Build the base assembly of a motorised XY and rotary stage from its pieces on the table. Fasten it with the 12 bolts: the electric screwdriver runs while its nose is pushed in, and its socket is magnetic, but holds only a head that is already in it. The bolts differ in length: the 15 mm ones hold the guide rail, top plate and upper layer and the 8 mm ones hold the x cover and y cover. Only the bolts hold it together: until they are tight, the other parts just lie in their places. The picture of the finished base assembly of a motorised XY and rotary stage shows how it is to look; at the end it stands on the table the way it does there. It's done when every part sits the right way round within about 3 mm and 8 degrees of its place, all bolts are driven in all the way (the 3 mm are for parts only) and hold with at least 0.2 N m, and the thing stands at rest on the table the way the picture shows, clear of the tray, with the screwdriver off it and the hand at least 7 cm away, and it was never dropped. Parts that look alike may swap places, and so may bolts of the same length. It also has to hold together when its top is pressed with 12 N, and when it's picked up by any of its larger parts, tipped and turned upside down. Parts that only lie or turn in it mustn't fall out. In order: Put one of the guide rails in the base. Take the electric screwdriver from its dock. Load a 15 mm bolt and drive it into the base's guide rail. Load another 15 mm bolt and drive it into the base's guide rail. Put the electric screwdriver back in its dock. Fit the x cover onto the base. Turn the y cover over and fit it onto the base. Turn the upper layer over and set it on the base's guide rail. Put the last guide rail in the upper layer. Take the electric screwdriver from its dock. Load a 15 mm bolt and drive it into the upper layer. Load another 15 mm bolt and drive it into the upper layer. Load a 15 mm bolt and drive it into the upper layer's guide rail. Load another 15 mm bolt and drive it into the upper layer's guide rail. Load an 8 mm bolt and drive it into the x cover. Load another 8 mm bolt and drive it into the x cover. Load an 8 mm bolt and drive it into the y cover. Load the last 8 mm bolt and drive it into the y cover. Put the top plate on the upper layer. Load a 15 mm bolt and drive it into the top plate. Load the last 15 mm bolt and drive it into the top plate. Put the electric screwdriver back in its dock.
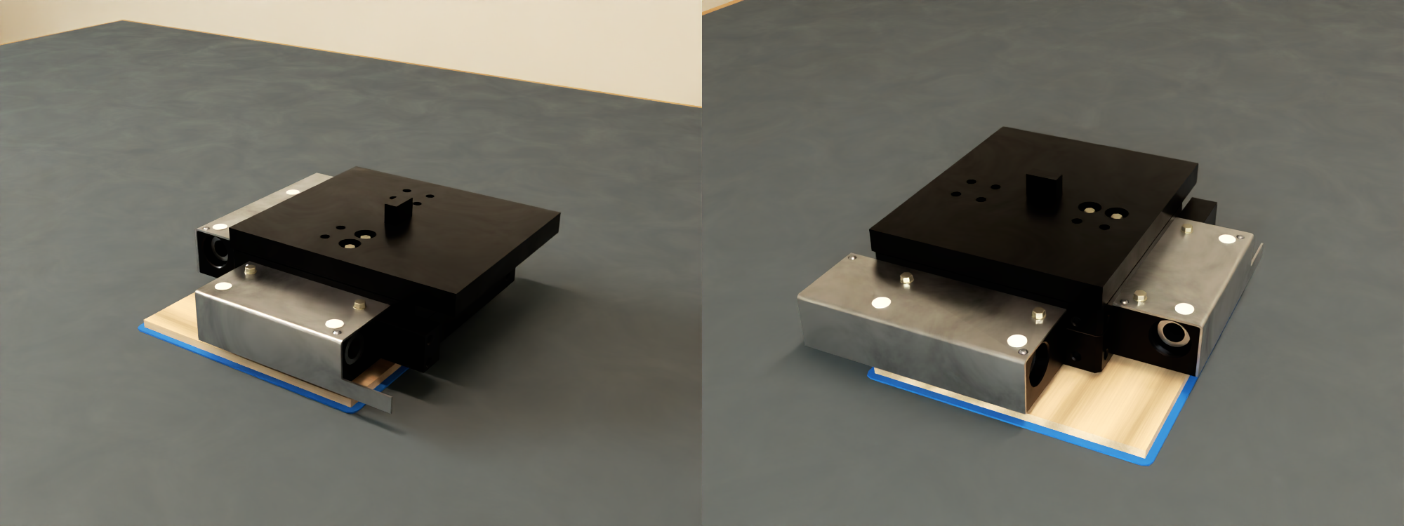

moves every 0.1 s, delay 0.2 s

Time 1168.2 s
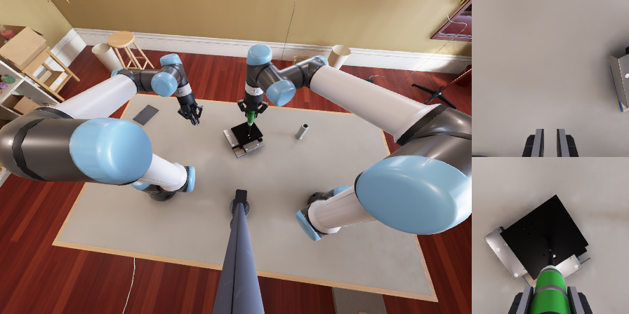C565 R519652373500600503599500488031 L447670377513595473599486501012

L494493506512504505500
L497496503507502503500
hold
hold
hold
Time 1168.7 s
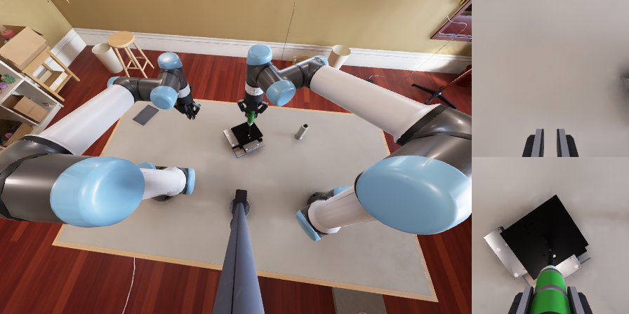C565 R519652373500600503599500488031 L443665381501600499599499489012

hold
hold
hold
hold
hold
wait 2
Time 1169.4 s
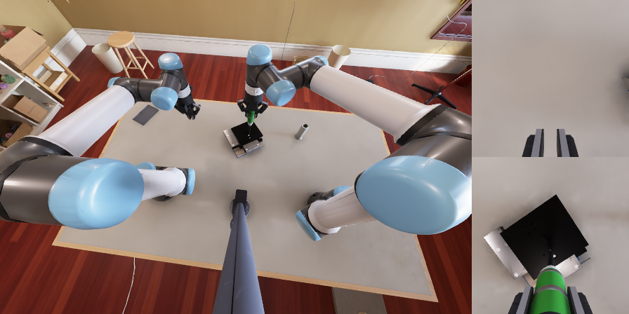C565 R519652373500600503599500488031 L443665380500600500599500488012

hold
hold
hold
hold
hold
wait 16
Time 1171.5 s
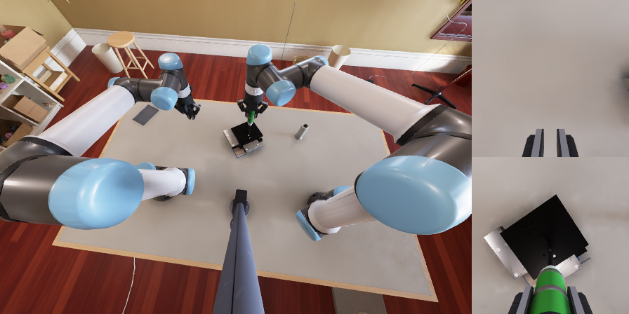C565 R519652373500600503599500488031 L443665380500600500599500488012

hold
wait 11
R500499501
R499499501
R499499501
L499500500
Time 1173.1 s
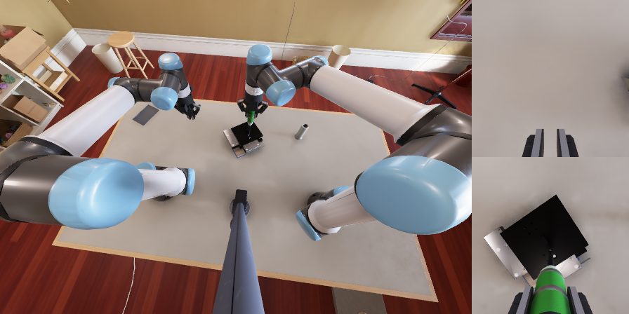C565 R519652373500600503599500488031 L443665380500600500599500488012

hold
L500500500
hold
hold
hold
R500499499
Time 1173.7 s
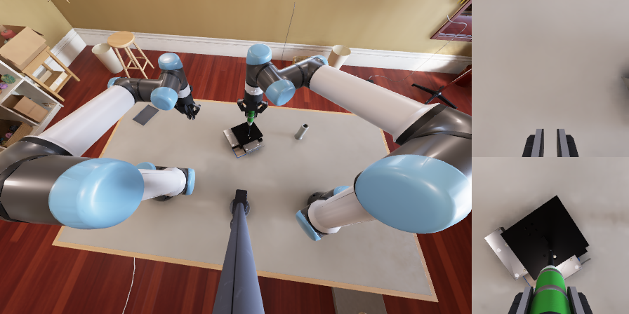C565 R519652373500600503599500488031 L443665380500600500599500488012

hold
hold
hold
hold
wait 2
R500501500
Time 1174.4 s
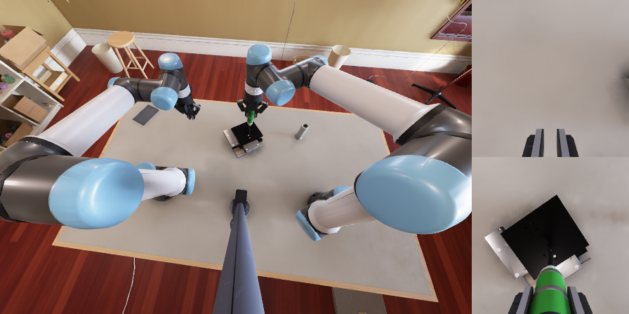C565 R519652373500600503599500488031 L443665380500600500599500488012

R500504500
R500506500
R500505500
R500505500
R500505500
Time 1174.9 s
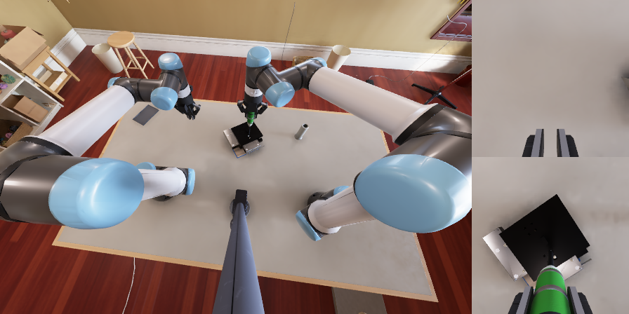C565 R519654373501600503599500488031 L443665380500600500599500488012

R500505500
R500504500
R500506500
hold
hold
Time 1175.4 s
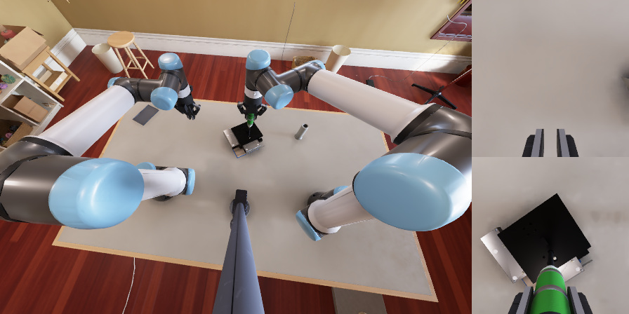C565 R519656373501600503599500488031 L443665380500600500599500488012

hold
R500504500
hold
R500505500
hold
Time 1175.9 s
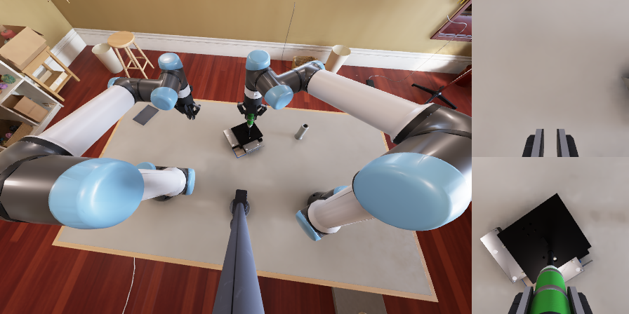C565 R519657373501600503599500488031 L443665380500600500599500488012

hold
hold
hold
hold
hold
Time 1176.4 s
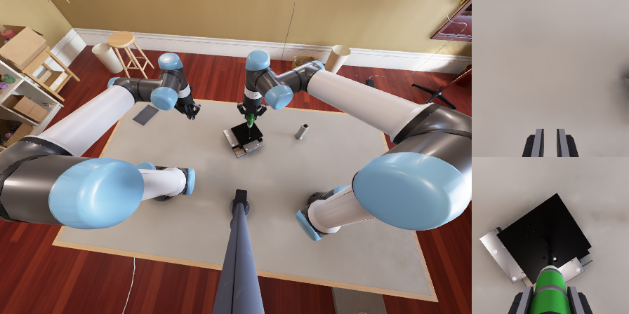C565 R519657373501600503599500488031 L443665380500600500599500488012

R500504500
hold
hold
R500505500
hold
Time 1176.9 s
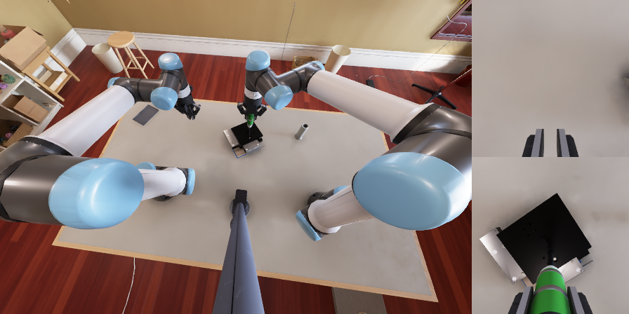C565 R519657373501600503599500488031 L443665380500600500599500488012

R500505500
hold
R500505500
hold
R500505500
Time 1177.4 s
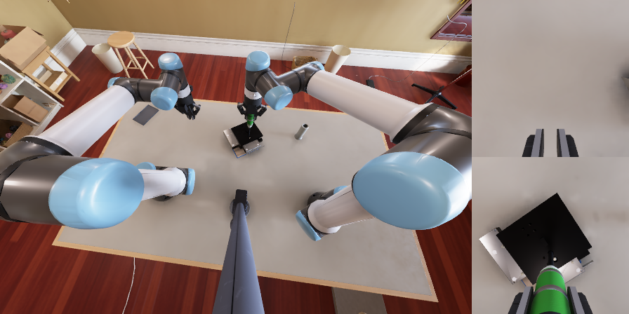C565 R519657373501600503599500488031 L443665380500600500599500488012

hold
R500505500
R500506500
hold
hold
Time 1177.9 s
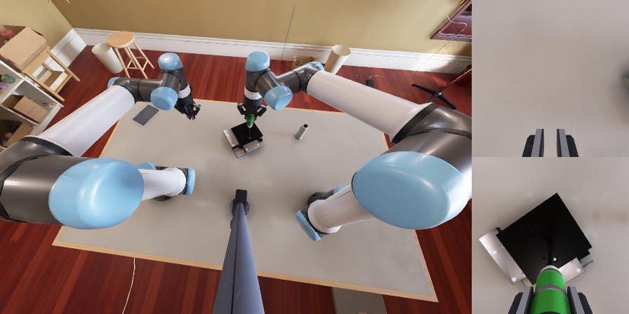C565 R519658373501600503599500488031 L443665380500600500599500488012

R500505500
hold
R500505500
R500506500
hold
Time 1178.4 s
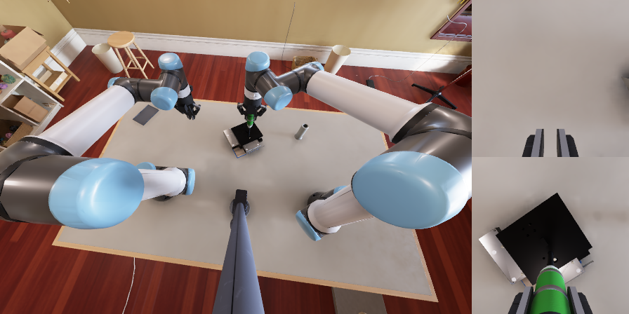C565 R519658373501600503599499488031 L443665380500600500599500488012

hold
R500505500
hold
hold
hold
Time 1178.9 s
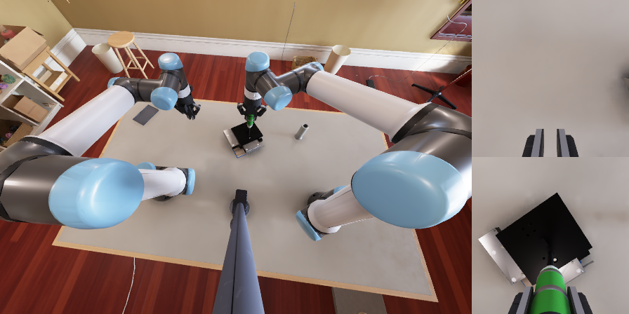C565 R519658373501600503599499488031 L443665380500600500599500488012

hold
R500505500
hold
R500506500
hold
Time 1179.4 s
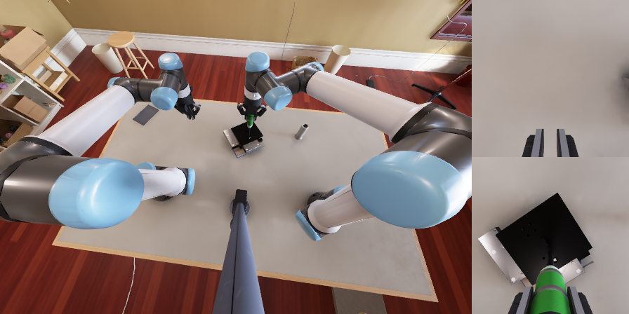C565 R519658373501600503599499488031 L443665380500600500599500488012

R500505500
hold
hold
hold
hold
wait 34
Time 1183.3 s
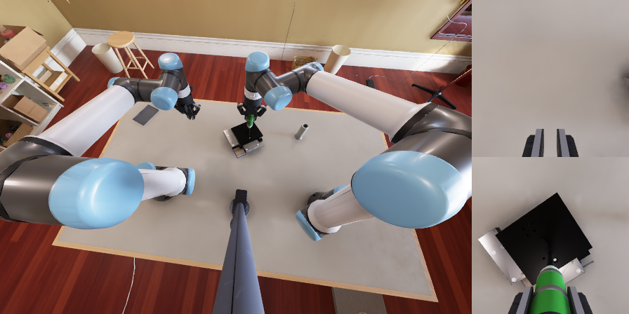C565 R519658373501600503599499488031 L443665380500600500599500488012

hold
hold
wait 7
R500502500
R500498500
R500492500
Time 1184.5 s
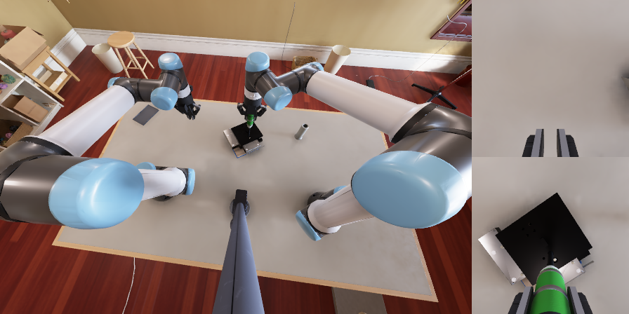C565 R519658373501600503599499488031 L443665380500600500599500488012

R500486500
R501475501
R505469502
R517472503
R530479503
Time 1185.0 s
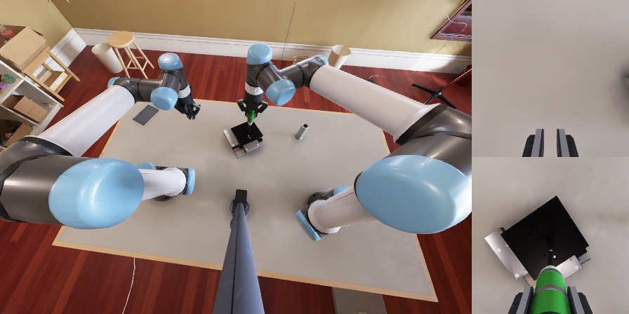C565 R519650373500600504599500488031 L443665380500600500599500488012

R542485504
R549489504500500500500
R552492505
R551492505500500500500
R551493506
